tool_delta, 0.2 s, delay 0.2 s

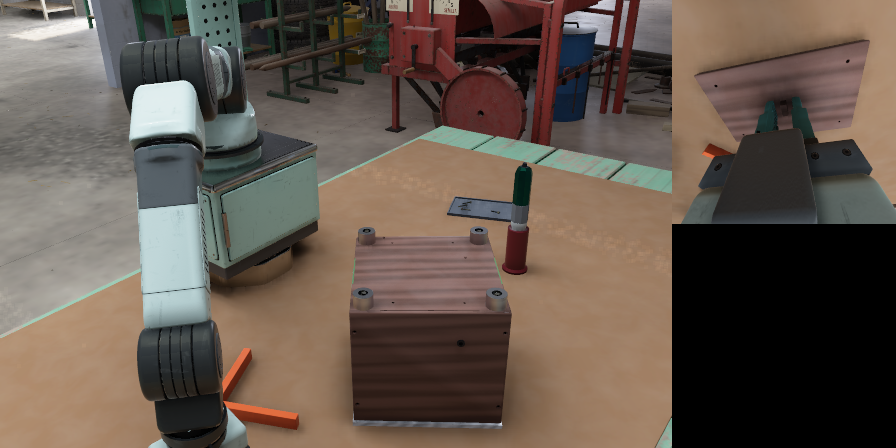R -168 608 487, 0 100 0, -78 0 -63, 24. Camera 634, -2 45 89, 100 4 0

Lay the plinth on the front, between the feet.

R500500500500500500476
